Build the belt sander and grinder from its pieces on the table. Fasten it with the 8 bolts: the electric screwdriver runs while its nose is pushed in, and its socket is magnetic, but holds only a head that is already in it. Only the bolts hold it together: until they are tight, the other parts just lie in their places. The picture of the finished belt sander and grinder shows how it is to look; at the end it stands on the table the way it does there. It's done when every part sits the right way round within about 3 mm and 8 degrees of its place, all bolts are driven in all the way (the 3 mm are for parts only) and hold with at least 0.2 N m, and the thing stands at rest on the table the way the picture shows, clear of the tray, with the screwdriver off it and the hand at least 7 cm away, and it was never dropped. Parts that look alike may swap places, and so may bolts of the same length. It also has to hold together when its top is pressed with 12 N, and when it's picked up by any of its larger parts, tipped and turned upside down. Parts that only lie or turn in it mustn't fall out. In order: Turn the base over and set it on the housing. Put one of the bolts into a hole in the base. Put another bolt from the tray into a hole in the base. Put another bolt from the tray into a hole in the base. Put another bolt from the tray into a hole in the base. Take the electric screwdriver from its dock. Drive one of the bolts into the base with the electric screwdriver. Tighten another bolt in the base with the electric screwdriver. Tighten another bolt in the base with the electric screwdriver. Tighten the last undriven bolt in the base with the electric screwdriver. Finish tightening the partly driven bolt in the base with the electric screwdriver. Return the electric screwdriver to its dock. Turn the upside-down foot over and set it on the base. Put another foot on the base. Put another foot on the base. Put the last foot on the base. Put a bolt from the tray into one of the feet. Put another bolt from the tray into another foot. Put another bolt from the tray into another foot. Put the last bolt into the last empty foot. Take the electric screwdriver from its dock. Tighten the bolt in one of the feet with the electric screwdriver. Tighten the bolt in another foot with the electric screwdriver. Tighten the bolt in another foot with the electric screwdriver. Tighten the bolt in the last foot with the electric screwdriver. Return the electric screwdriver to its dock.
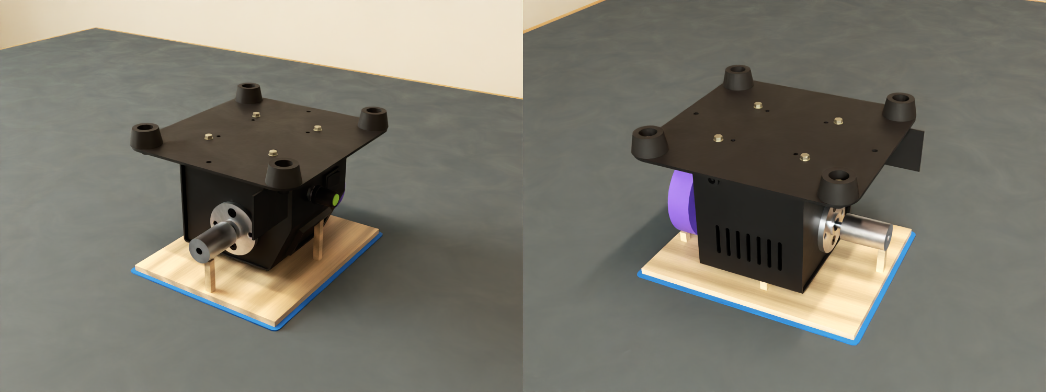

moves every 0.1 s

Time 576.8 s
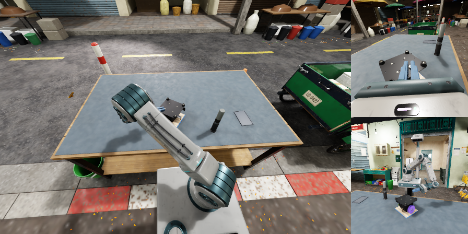C551 R480647387585522548549499413006e467565318

R485509500501493496500
R493512501
R498509501
R500504501
hold
hold
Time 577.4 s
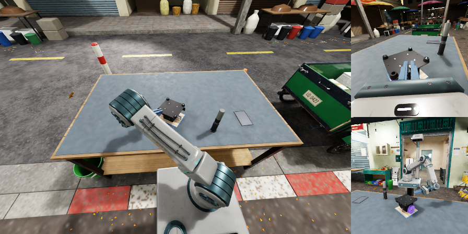C551 R477651387583519552553499415006e464570317

hold
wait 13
R499501501
R497501507
R494502514
R492502520
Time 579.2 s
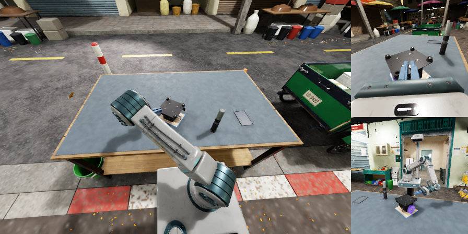C551 R475652391584519551553499415006e463572318

R490502521
R491501519
R492503514
R495505508
R497507503
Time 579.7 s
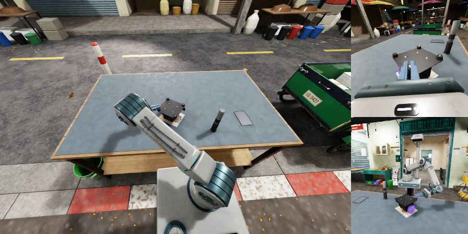C551 R471654398584519551553498415006e463578322

R499505500
hold
hold
R501500500499500500500
hold
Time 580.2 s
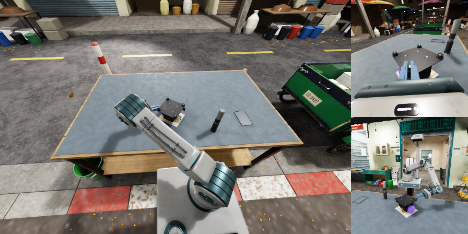C551 R471655398584520551553498415006e462579323

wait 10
R499500500
R497501500
hold
R499502500
hold
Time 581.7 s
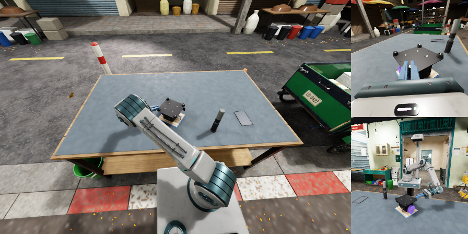C551 R470655398584520551553498415006e462580323

R500502500
hold
R500500500
hold
hold
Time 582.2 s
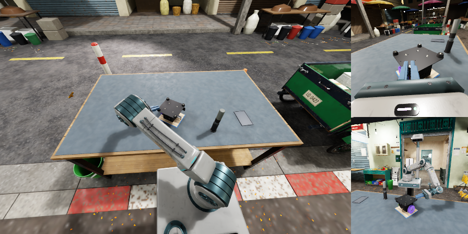C551 R470655398584519551553498415006e462580323

hold
hold
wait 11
R501500500
R501501500
hold
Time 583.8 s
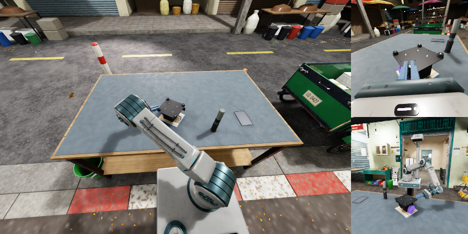C551 R470655398583520551553498415006e462580323

R501501500
hold
hold
hold
hold
hold
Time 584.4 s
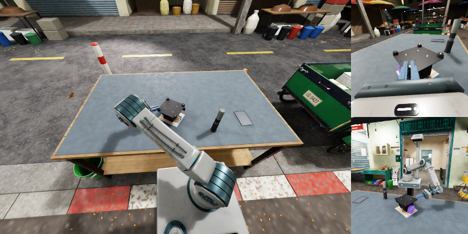C551 R470655398583519552553498415006e462580323

hold
hold
hold
hold
hold
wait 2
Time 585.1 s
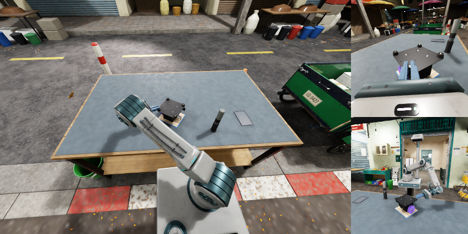C551 R470655398583519552553498415006e462580323

hold
hold
hold
hold
R502501500
hold
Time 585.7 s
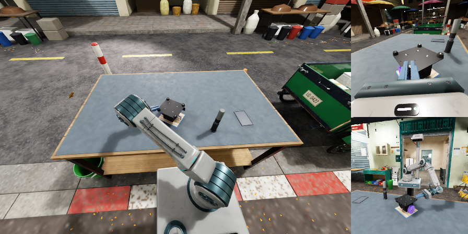C551 R471655398583519552553498415006e462580323

hold
hold
hold
hold
hold
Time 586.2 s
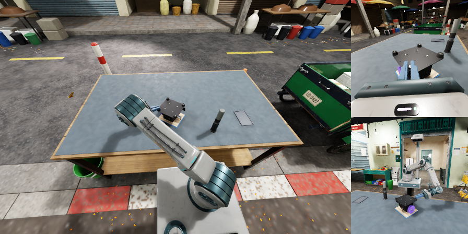C551 R471656398584520551553498415006e462580323

hold
hold
Re497501496
hold
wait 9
R500501499
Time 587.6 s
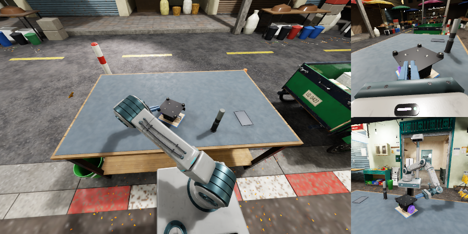C551 R471655398584520551553498415006e461580322

hold
hold
hold
hold
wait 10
R500500501
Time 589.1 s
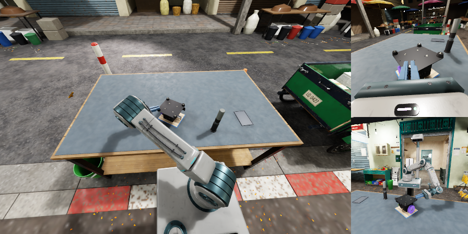C551 R471656398584520551553498415006e461580322

hold
R500500501
hold
hold
hold
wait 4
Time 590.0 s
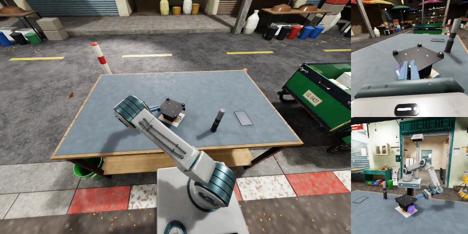C551 R471656398584520551553498415006e461581322

hold
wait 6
R500500500500500500514
R500500500500500500503
hold
hold
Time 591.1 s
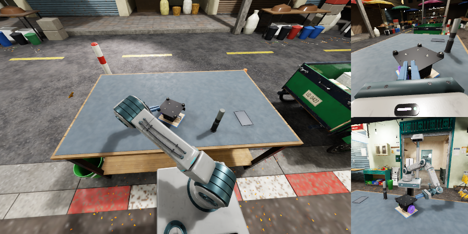C551 R471656398584520551553498415008e461581322

hold
hold
hold
hold
hold
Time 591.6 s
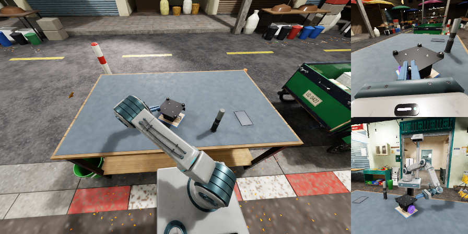C551 R471656398584520551553498415008e461581322

hold
hold
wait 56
R500497500
R501490500
R505484500500500502504
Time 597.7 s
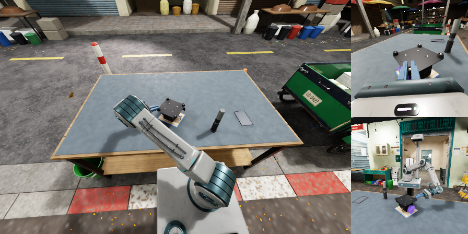C551 R471654398584520551553498415008e462579322

R515483497498501505500
R526484495497503509506
R536485492496504513500
R541486490495504515505
R543486488494504516500
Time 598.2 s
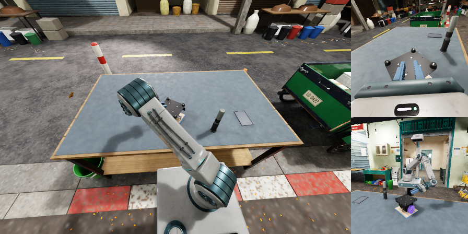C551 R485646395581537546549502413022e473560320

R544486488494504516505
R546485489494504516500
R546485489494505516505
R545485487494505516500
R543486486494504516506
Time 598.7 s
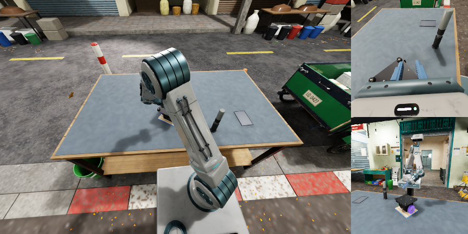C551 R509638389569563535541506409032e497537315

R544488486494504517500
R544490488494505517505
R545490490494505516500
R544490491494504516505
R545492489494504517500
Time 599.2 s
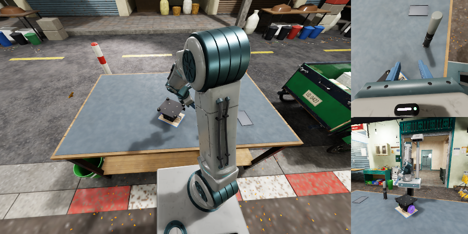C551 R532633383549584523532507406048e520525305

R545493487494504517506
R544493489494504517500
R543494490494504516504
R542495491494504515500
R539495491495504514504
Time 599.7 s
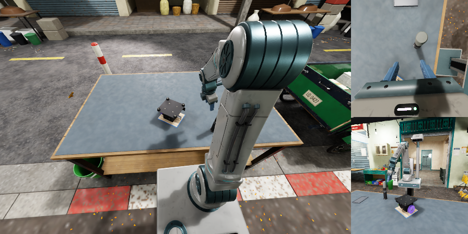C551 R555629377522597510523505403058e534522299

R534497491495503513500
R529499492496502511500
R524500493496502509500
R520500493497502508504
R515501494498502506500
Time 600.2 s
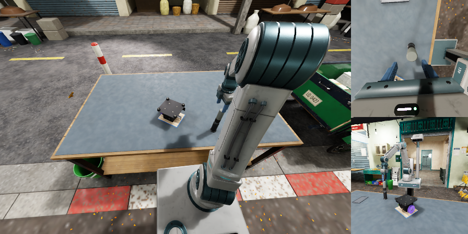C551 R569629373503600502518502402066e542523302

R511502496499501504500
hold
hold
hold
hold
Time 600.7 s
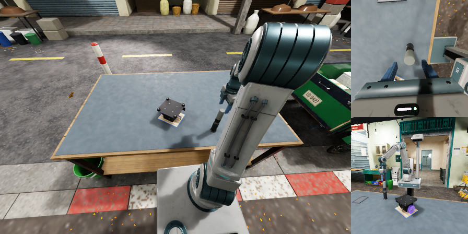C551 R572629372499600501517502401066e543524302

hold
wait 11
R500504500
R498512500
R498521500499500500495
R499527500
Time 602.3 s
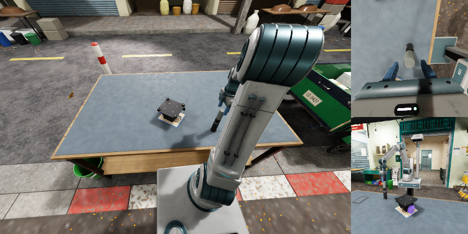C551 R572635372499600500517501401061e544525305

R501529500500500500494
R501527499
R500523500500500500497
R500518500
R500511500
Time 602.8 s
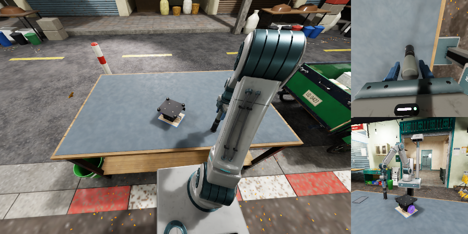C551 R572648372499600500517500401052e546528312

R500504500
hold
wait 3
R500500500500500500460
R500500500500500500460
R500500500500500500460
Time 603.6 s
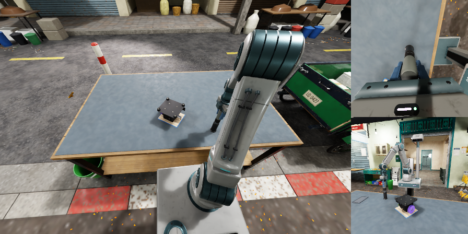C551 R572648372499600500517500401036e546529313

R500500501500500500490
R500500501501500500490
R500500500501500500490
hold
R500500501
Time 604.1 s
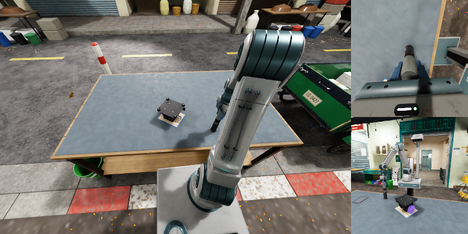C551 R572648372499600500517500401036e546529313

hold
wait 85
R500499501
R500491501
R500481501
R501470499
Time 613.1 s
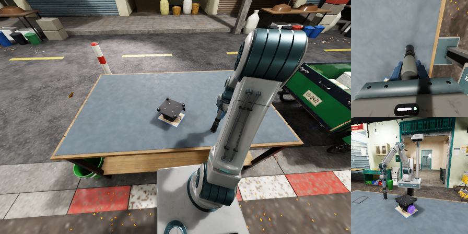C551 R572645372499600501517501401036e546528311

R501462499
R501455500
R498452502500499500500
R488454506500495500500
R475460511500491500500
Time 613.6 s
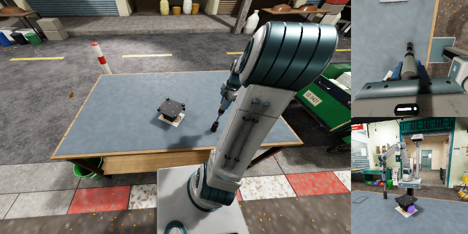C551 R570622373499600501519501402036e542523300

R463471516500486500500
R456482519500483500500
R453489520500482500500
R452491519500482500500
R452493516500483500500
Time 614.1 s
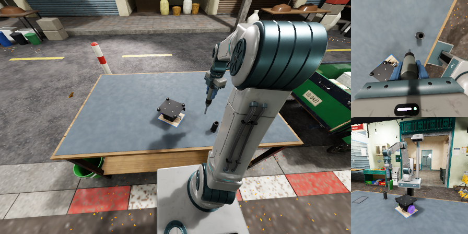C551 R548613382500600500547500412036e538523300

R455495514501484501500
R461497513501485501500
R467498512500487500500
R471500510500489500500
R475501509500491500500
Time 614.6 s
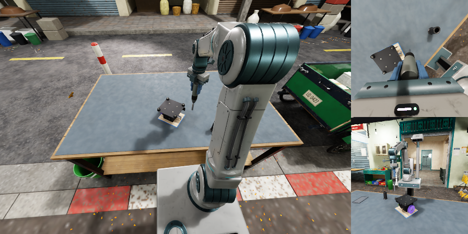C551 R528612388499600500568501427036e534524305

R481500507500493500500
R487499505501494500500e493501505
R493499502
R497499500
hold
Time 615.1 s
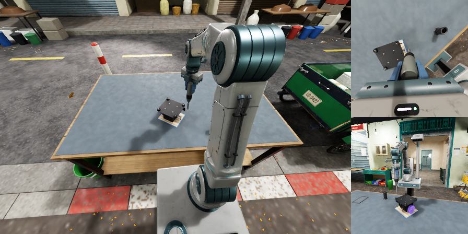C551 R521612391499600501574501433036e532525308

hold
hold
hold
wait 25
R498499503
R494499509
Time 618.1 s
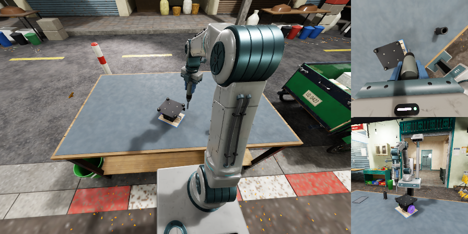C551 R521612392499600501574501433036e532525308

R489500516
R486500522
R484500524500500501500
R484500523
R487502519
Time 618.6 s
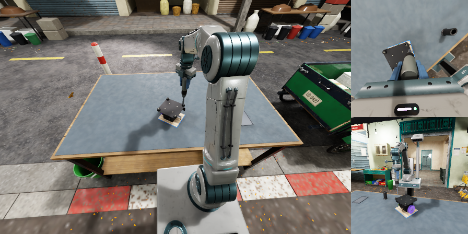C551 R513613403499600500574501433036e529531318

R491504514
R495506508500500500500
R498507503
R500505501
hold
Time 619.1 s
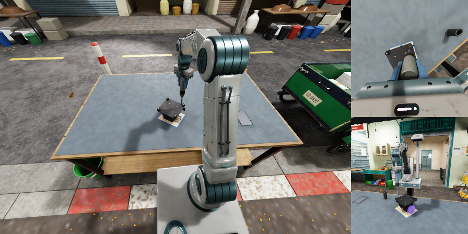C551 R511617406499600500574501433036e528534323

hold
hold
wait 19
R503499501
R505499502
R505499503
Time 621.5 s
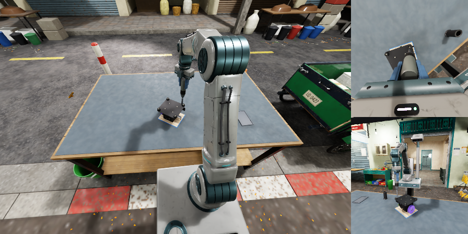C551 R513617407499600500574501433036e529534323

R504500503
R503500503
R503500502
R503500501
R503500501
